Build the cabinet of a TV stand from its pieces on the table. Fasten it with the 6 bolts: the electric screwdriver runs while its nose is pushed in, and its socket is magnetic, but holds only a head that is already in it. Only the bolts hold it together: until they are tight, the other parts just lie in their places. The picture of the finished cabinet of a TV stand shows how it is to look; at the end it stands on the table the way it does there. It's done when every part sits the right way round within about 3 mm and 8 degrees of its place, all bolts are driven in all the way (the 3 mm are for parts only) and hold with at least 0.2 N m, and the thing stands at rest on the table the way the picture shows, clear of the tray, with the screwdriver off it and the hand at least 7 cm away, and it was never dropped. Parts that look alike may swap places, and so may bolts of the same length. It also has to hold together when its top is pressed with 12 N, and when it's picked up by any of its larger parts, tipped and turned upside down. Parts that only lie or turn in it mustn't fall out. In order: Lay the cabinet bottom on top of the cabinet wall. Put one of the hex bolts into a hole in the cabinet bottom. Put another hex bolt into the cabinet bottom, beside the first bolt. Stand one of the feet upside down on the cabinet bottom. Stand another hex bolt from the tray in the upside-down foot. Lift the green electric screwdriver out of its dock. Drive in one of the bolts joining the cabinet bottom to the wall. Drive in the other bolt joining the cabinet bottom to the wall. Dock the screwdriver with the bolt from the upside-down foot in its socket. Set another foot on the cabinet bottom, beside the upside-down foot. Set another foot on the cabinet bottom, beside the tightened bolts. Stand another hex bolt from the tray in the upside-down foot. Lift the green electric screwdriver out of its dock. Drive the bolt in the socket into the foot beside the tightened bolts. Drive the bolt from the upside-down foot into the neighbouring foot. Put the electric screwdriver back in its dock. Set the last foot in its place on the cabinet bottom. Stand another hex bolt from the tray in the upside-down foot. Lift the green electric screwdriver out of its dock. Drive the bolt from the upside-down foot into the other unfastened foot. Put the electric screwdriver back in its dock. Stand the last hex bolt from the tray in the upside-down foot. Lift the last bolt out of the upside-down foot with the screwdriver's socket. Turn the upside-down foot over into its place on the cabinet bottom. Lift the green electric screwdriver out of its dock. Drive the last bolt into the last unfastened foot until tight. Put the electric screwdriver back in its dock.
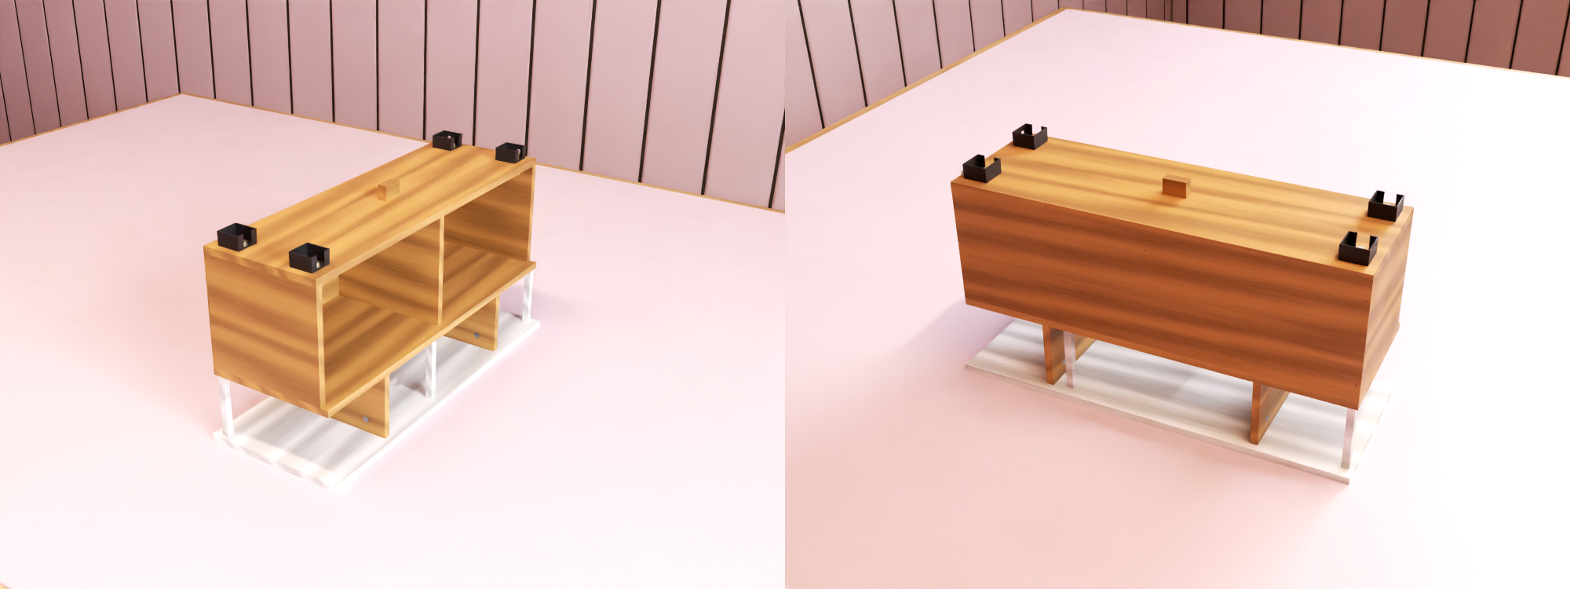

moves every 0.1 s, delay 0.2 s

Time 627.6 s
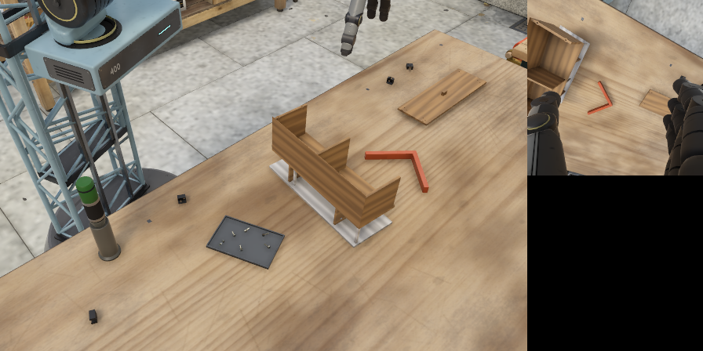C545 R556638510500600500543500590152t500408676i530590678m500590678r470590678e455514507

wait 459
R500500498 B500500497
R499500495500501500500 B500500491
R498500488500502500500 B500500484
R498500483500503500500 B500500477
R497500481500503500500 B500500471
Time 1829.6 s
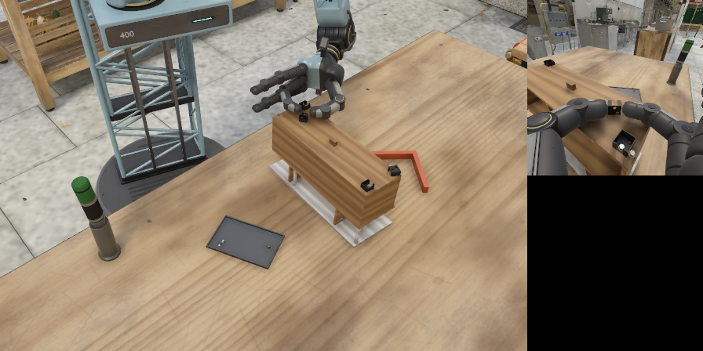C545 R525673476467519408406499534020t500477658i530622659m500521660r470621660e512550540

Ri500501499
Ri500505496
Ri500504496
Ri500502498
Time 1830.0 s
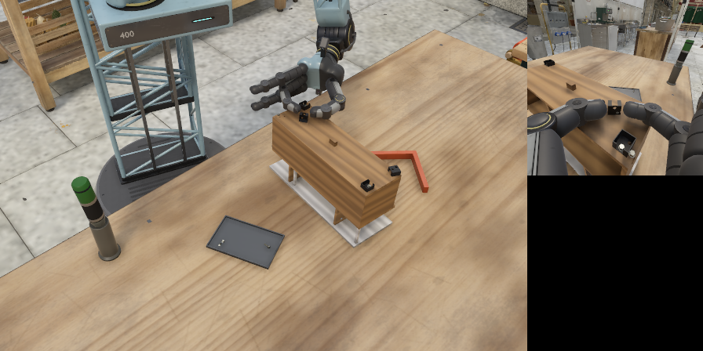C545 R525673476467519408406499534021t500477658i530622660m500521661r470625657e512550540

hold
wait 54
R500499500
R501493503500500498500
R502487506500501495500
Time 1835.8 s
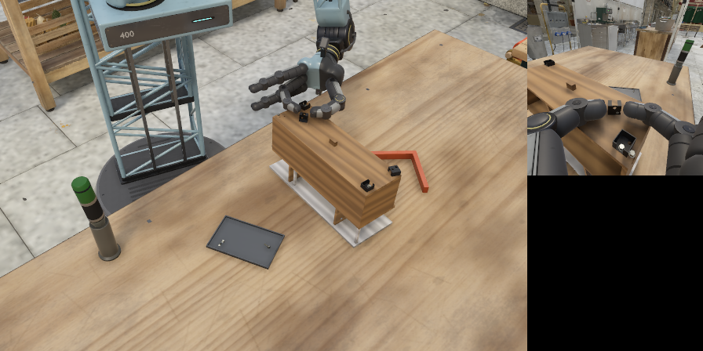C545 R525673476467519408406499534021t500477658i530625657m500521661r470625657e512550540

R502482507500503487500
R501481504499505480500
R500482501499507475500
R500485501500509473500
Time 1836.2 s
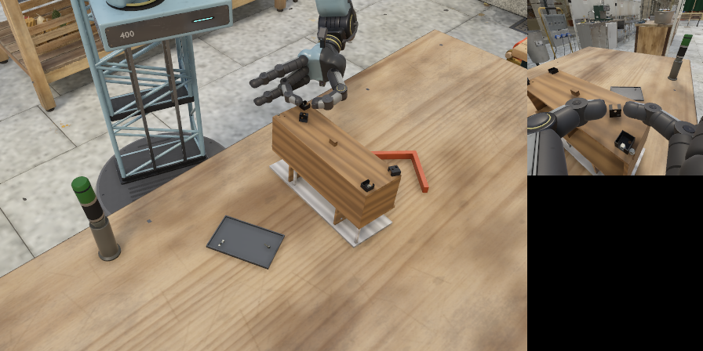C545 R526667479467524409408515537021t500477658i530625657m500521661r470625657e507542542

R500488501500510472500e476477496
R500489500500511473500
R499490499500511473500
R499490500500512473500
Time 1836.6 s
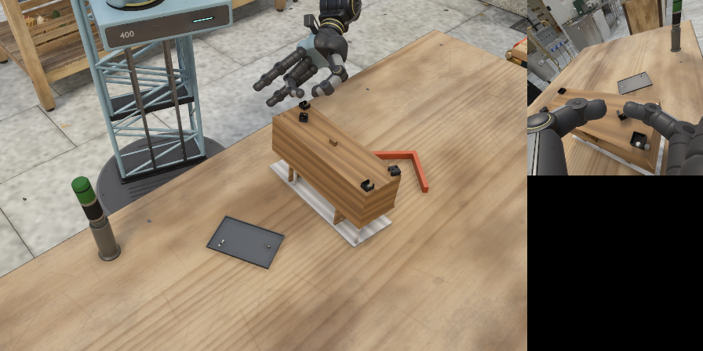C545 R526662479467536413427548548021t500477658i530625657m500521661r470625657e498533541

R499490500500513474500
R500491499501513474500
R500491499501514475500
R499491499500515475500
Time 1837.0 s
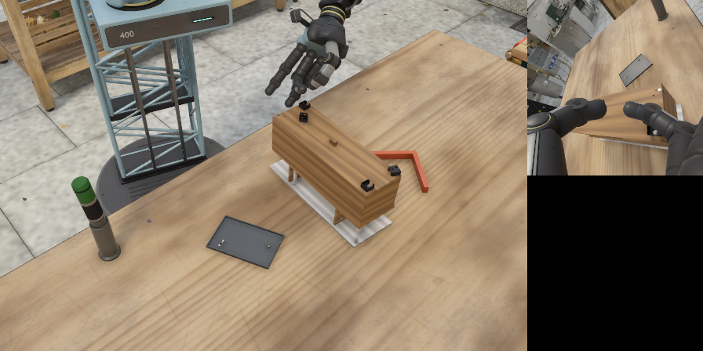C545 R526658479468548419460571558021t500477658i530625657m500521661r470625657e489526542

R500491499500516476500
R500491499501516476500
R500490499501517476500
R499490499501517477500
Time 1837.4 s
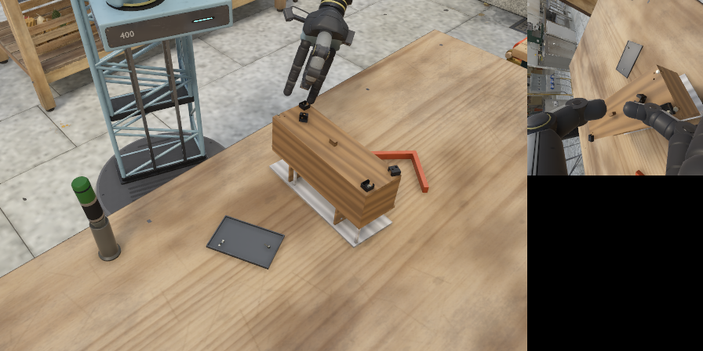C545 R526655479469559425500578562021t500477658i530625657m500521661r470625657e481520542

R500491500501518478500
R499491499501519478500
R499490498501520478500
R500490499501520479500
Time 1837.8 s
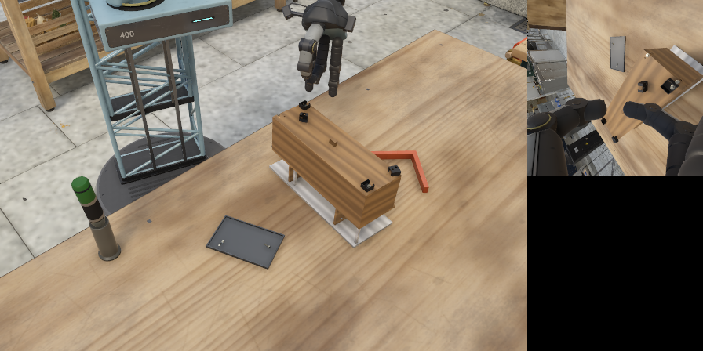C545 R525652479472568432536573558021t500477658i530625657m500521661r470625657e475516543

R500491499501521480500
R500491498502522481500
R500491497502522481500
R499491498502522482500
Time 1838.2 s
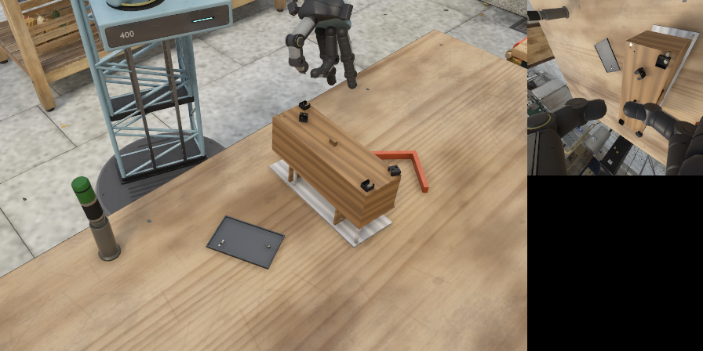C545 R526648479475578442574554540021t500477658i530625657m500521661r470625657e466511544

R498491498502523482500
R499491498502524483500
R499491498502524484500
R499490497502524485500
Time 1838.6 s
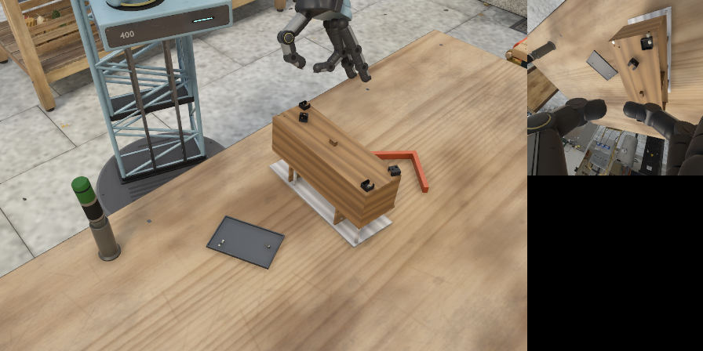C545 R525644478478585451594531512021t500477658i530625657m500521661r470625657e461509545

R499490497503525485500
R499492496503526486500
R500494495503526487500
R499497494503526487500
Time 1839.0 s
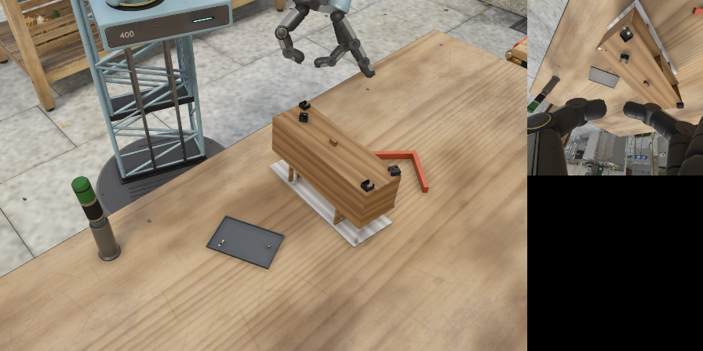C545 R525641477481590461597510478021t500477658i530625657m500521661r470625657e456507545

R497500493503526488500
R497504494504526489500
R499507496504526490500
R499508497504527490500
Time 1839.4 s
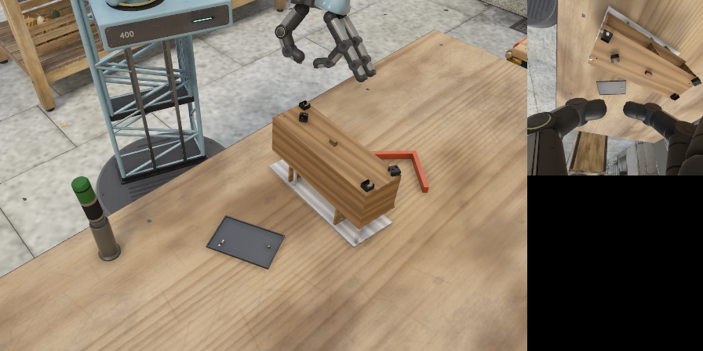C545 R524641475485595471582496443021t500477658i530625657m500521661r470625657e455507543

R499507497504527491500
R499507497504527492500
R500508497505528493500
R499509497505528493500
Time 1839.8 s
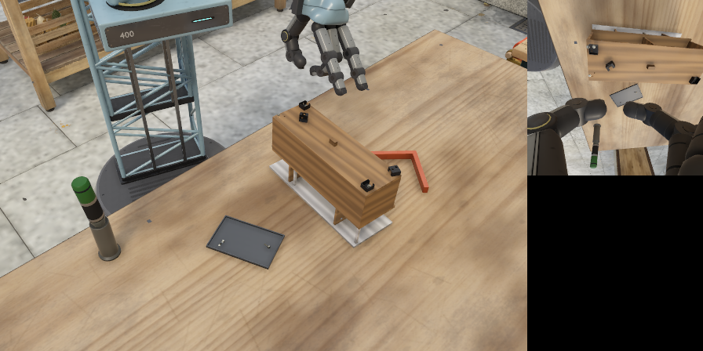C545 R524644474487597481558491419021t500477658i530625657m500521661r470624657e456508541

R499508497505528494500
R499507498505528495500
R499507499506528496500
R499509498506528497500
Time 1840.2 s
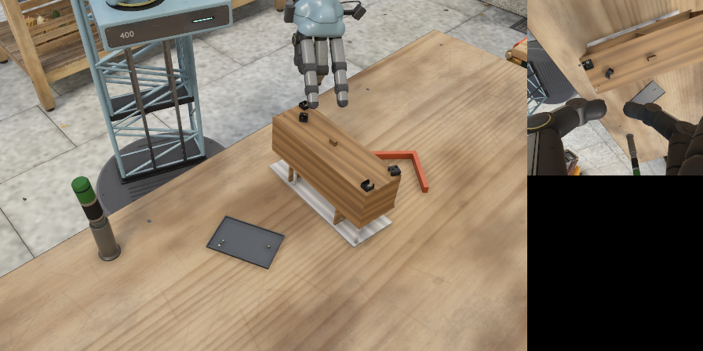C545 R524647473491599493515494401021t500477658i530625657m500521661r470624657e458510537

R499509498506528498500
R499509499507528499500
R499508499507528499500
R499508498507529500500
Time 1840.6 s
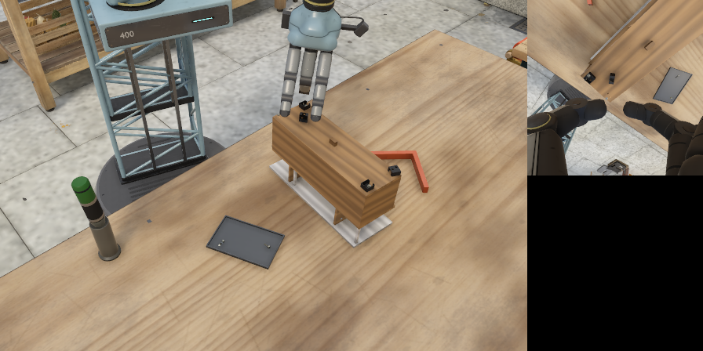C545 R524651473494600505474503403021t500477658i530625657m500521661r470624657e461512533

R499508498507529501500
R499509498507528502500
R499508498507527502500
R498508498508527503500
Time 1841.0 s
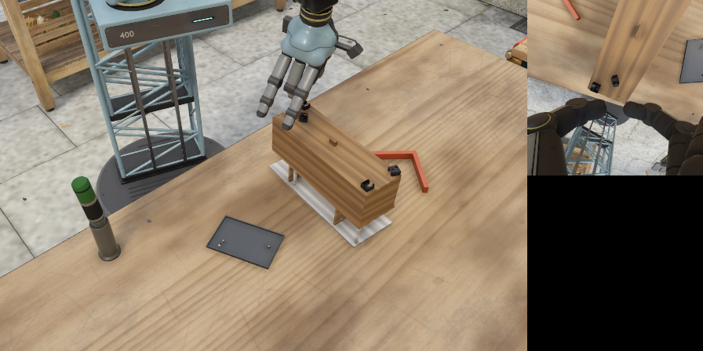C545 R524654472497599517437511423021t500477658i530625657m500521661r470624657e464515529

R499509499509527504500
R499510499509527505500
R499510499509527506500
R499509499509527507500
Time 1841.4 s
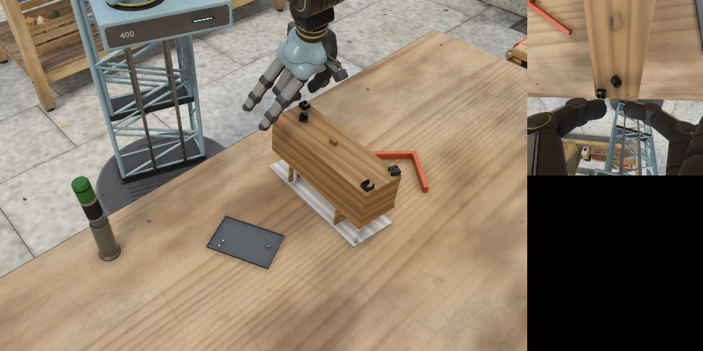C545 R523658472500596529412514454021t500477658i530625657m500521661r470624657e468519524

R499510498509527508500
R500511499509526508500
R499513499509525508500
R499514500509523508500
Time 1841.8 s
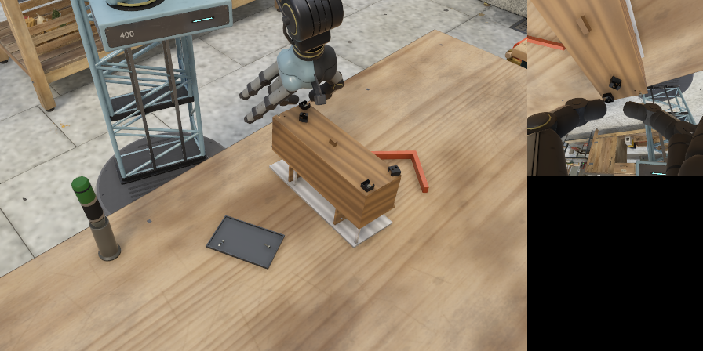C545 R523661472503592539401508488021t500477658i530625657m500521661r470624657e471523520

R499517500508519508500
R500519501506514506500
R501518502504508503500
R500514503
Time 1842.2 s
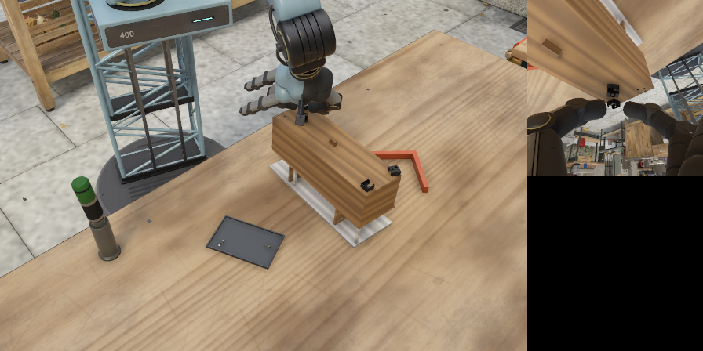C545 R523668472506588548402496519021t500477658i530625657m500521661r470624657e476529514

R500508502500500500500
hold
hold
hold
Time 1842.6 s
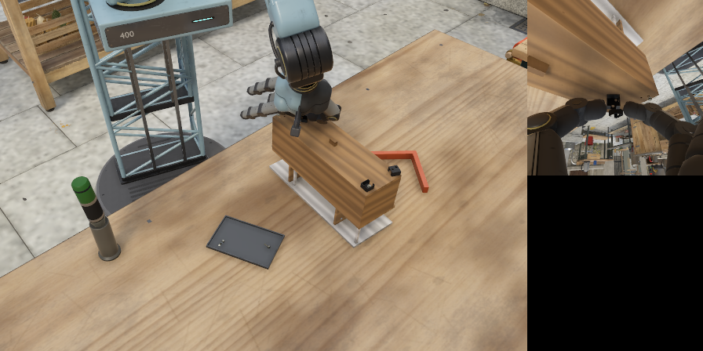C545 R524673473506587550403494524021t500477658i530625657m500521661r470624657e479532512

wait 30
R500500500500501500500
R500501501
R500502501500501500500
R500503501500501500500
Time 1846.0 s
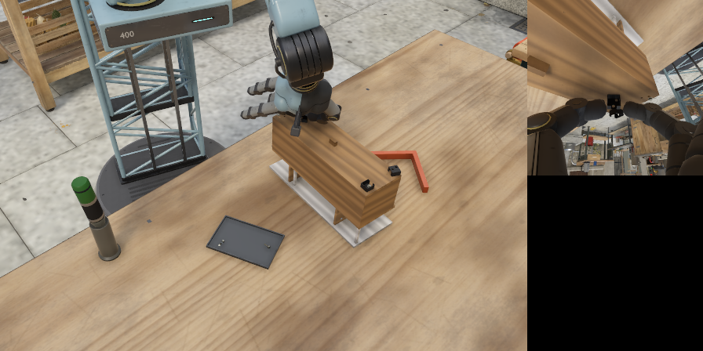C545 R524673473507587549403494524021t500477658i530625657m500521661r470624657e478532512

R500504501
R499505501
R500504501
R500503501
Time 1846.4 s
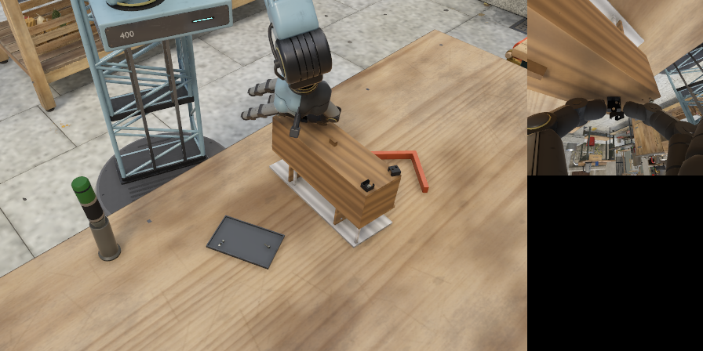C545 R524675473507587549403494525021t500477658i530625657m500521661r470624657e479533511

hold
hold
Rt500502500m500497500
Rt500501500m500498499
Ri500496503m500497499r500497502
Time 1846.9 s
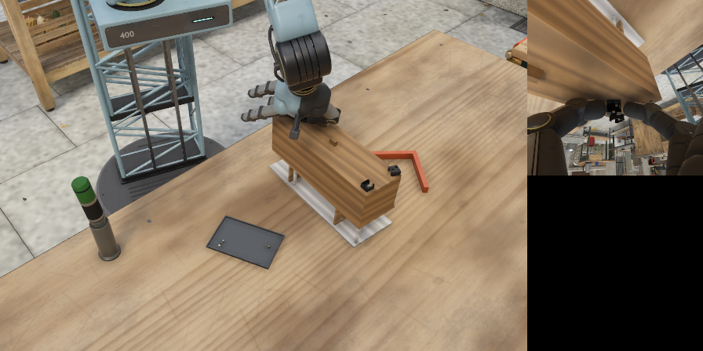C545 R524675474507587549403494525021t500477658i530625657m500521661r470624657e479533511

Rt500501500i500494505r500496503
Ri500493505r500495504
R500499500i500495504r500495504
R500497500t500501499m500499499r500495504
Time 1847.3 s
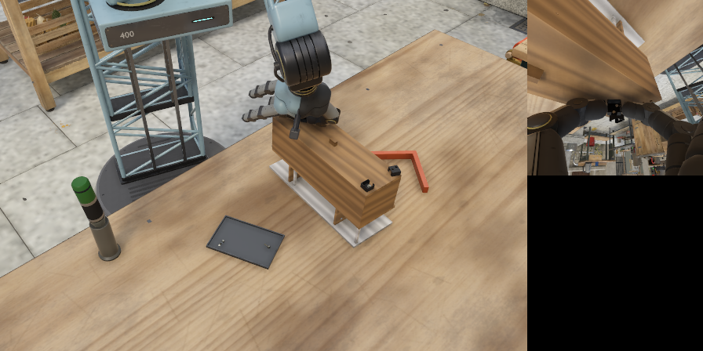C545 R524675474507587549403494525017t500478658i530621660m500518660r470621660e479533511

R499495500i500498502
R499493500
Rt500501500m500499500
hold
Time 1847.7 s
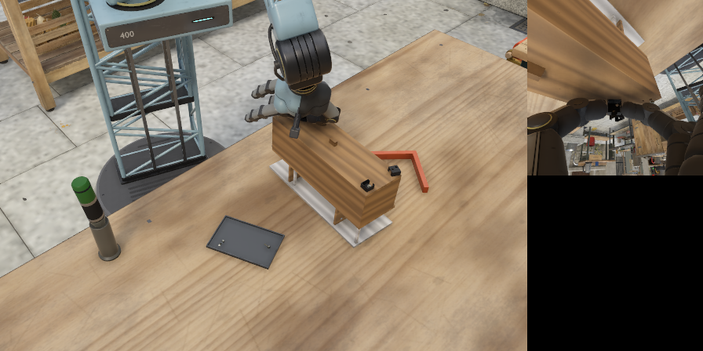C545 R523674474507587549403494525016t500478657i530617663m500518659r470616663e478532512

hold
hold
hold
hold
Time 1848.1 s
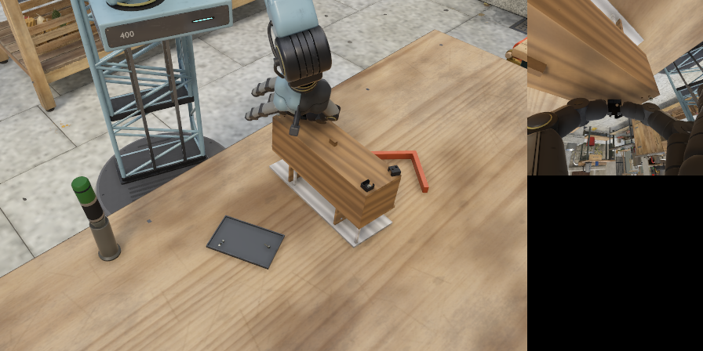C545 R523673474507587549403494525016t500479658i530616664m500518660r470616664e478532512

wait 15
Rm500498499
hold
hold
hold
hold
hold
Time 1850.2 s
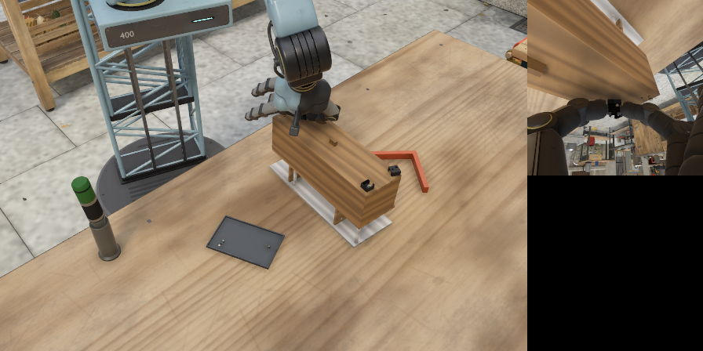C545 R523673474507587549403494525016t500479658i530616664m500518659r470616664e478532512

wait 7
R500494500500499500500
R500484500499498499500
R500476500498494498500
R499472500497489496500
R499474500497485495500
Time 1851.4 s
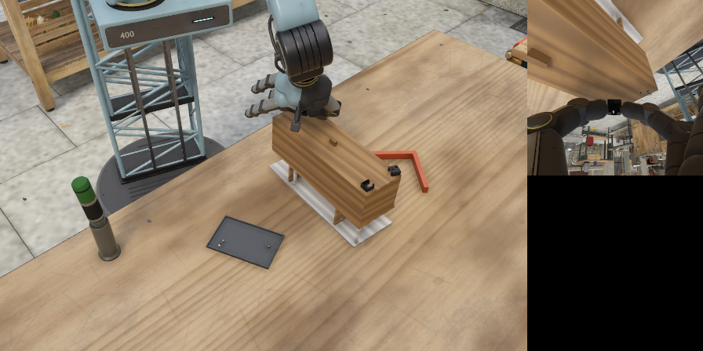C545 R523668474507587548402496521016t500479658i530616664m500518659r470616664e476529514

R499477500496483495500
R499481500496481495500
R500483500496481495500
R500486500497481495500
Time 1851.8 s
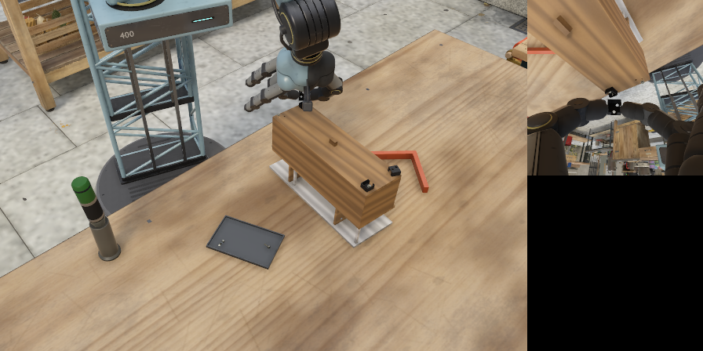C545 R523658474502590544400503498016t500479658i530616664m500518659r470616664e472524519

R501487501497481495500
R501488501497481495500
R500488501498481496500
R500488501498481496500
